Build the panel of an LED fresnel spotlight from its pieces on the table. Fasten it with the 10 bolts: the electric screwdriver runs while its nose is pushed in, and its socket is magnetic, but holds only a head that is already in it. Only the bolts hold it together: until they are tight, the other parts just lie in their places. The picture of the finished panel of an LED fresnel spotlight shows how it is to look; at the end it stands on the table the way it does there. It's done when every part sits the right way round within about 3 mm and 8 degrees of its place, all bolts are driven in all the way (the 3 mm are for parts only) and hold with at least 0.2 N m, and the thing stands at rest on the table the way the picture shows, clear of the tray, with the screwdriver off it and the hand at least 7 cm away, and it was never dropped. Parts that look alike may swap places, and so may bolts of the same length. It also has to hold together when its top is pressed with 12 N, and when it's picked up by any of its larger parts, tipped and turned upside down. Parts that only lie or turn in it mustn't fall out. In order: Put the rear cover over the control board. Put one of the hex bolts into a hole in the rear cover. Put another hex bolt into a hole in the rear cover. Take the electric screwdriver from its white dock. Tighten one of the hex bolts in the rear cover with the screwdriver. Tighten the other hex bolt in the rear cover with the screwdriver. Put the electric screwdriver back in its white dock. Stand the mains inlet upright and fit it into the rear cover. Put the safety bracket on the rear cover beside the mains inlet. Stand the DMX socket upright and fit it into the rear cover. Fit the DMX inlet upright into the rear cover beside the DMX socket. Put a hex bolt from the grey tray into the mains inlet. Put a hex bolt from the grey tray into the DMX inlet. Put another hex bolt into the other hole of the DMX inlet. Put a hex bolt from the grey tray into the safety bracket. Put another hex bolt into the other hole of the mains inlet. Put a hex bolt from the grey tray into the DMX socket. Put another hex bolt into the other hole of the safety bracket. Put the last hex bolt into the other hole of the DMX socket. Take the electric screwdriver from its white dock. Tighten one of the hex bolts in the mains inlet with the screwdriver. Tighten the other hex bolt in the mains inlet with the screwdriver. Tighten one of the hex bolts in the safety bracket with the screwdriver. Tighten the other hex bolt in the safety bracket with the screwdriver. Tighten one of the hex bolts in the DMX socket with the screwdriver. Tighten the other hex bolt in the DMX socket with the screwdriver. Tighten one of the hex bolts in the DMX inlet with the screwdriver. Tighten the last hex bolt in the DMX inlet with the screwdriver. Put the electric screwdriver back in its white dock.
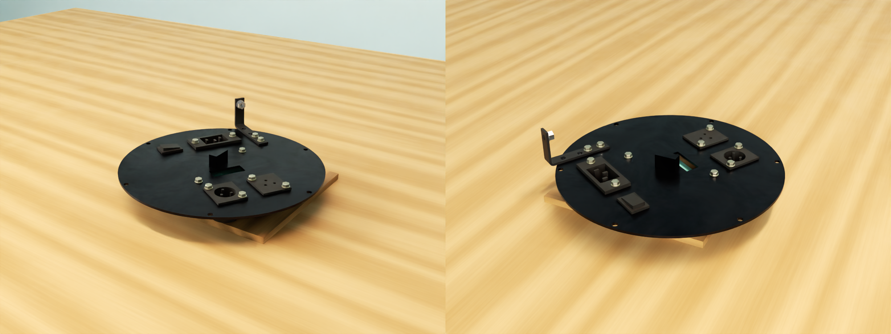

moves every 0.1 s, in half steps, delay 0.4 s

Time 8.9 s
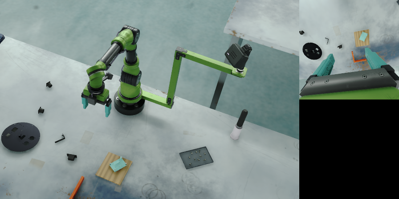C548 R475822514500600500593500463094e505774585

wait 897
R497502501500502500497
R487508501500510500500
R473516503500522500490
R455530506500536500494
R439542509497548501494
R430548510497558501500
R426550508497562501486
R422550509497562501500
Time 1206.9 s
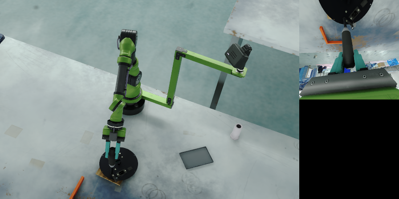C548 R494856478495581442600500491031e504775580

hold
hold
hold
hold
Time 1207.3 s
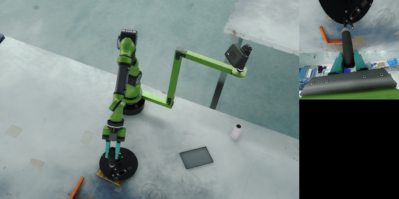C548 R494856478495581442600500491031e504775580

hold
hold
hold
hold
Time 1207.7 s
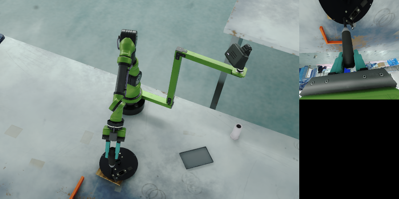C548 R494856478495581442600500491031e504775580

hold
hold
hold
hold
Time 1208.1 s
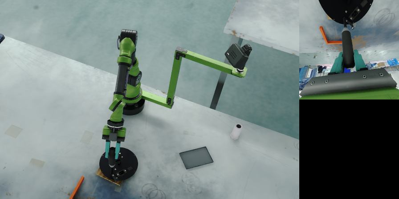C548 R494856478495581442600500491031e504775580

hold
hold
hold
hold
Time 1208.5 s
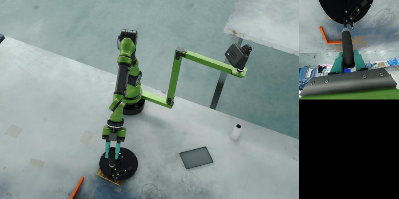C548 R494856478495581442600500491031e504775580

hold
hold
hold
hold
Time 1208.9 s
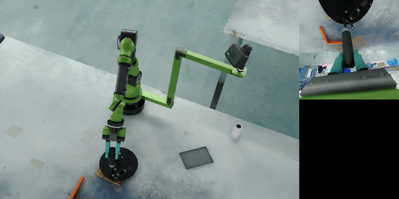C548 R494856478495581442600500491031e504775580

hold
hold
hold
hold
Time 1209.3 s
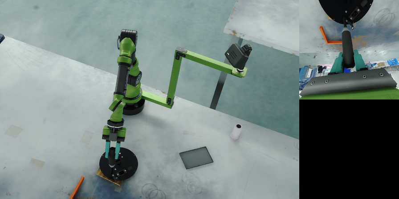C548 R494856478495581442600500491031e504775580

R501510503
R500508500
R501504498
R501500498
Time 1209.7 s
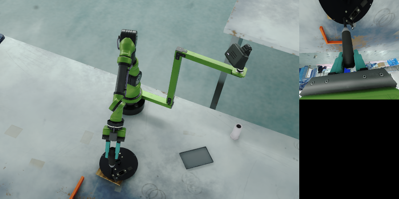C548 R494856478495581442600500491031e504775580

R498498499
R494498500500500496500
R487498501500500489500
R478500502500502483500
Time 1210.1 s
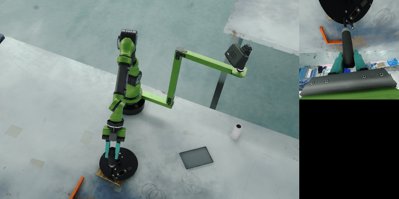C548 R494856478495581442600500491031e504775580

R469502503500502478500e485504494
R460504504498500471500
R455506504499500470500
R454508504497500469500
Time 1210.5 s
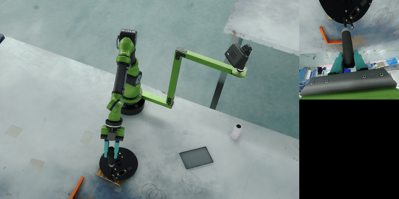C548 R492855478498581442600496492031e503775581

R456508502497500469500
R461508502497500473500
R470506501497502480500
R482500502499502487500
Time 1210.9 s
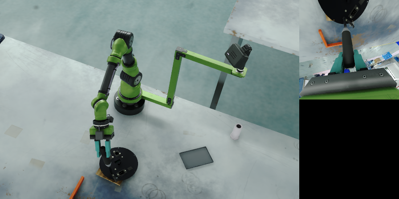C548 R484856478514579441597476491031e498776579

R493492502
R504484500500500504500
R518476503501500513500
R533472515501500524500
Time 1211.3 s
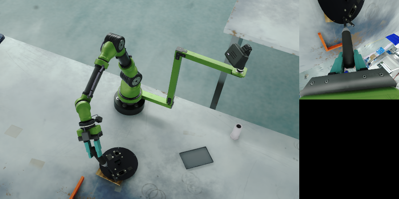C548 R477858479529574439591459492031e488779576

R539472532503500531500
R541476550502500533500
R540482564503500531500
R537490572503500531500
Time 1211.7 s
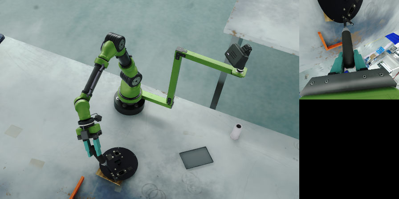C548 R476856479529574439590458492031e491778577

R530496567503500527500
R523504552503500520500
R515506534503500514500
R506504517
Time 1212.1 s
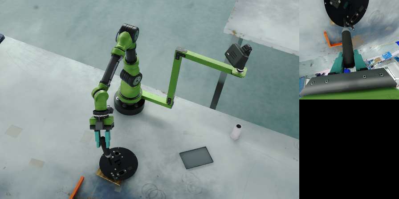C548 R485850489509580441598482491031e506773589

hold
R500500500500498500500
hold
R500498500
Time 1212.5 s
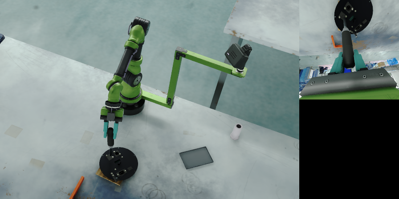C548 R491851500495581442600499491031e518773601

hold
hold
hold
hold
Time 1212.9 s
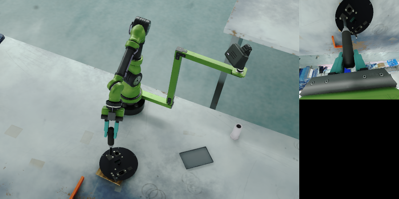C548 R491851501495581442600500492031e518773601

hold
hold
hold
hold
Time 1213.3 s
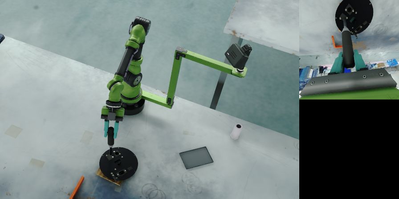C548 R491851501495582442600500492031e518773601

hold
hold
hold
hold
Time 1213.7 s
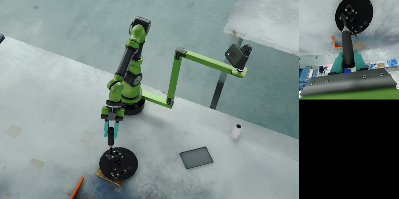C548 R491851501495581442600500492031e518773601

hold
hold
hold
hold
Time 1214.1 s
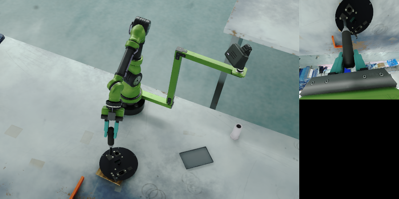C548 R491851501495581442600500492031e518773601

hold
hold
hold
hold
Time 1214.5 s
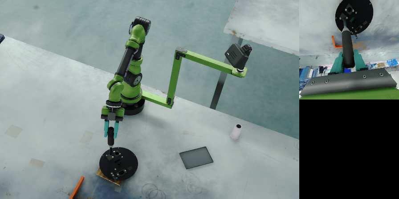C548 R491851501495581442600500492031e518773601

hold
hold
hold
hold
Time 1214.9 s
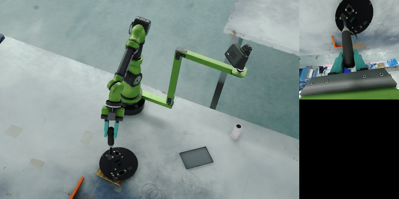C548 R491851501495581442600500492031e518773601

hold
hold
hold
hold
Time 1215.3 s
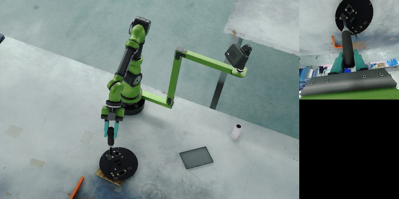C548 R491851501495581442600500492031e518773601

hold
hold
hold
hold
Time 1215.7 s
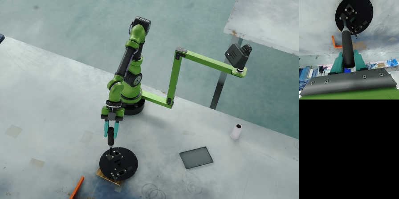C548 R491851501495581442600500492031e518773601

hold
hold
hold
hold
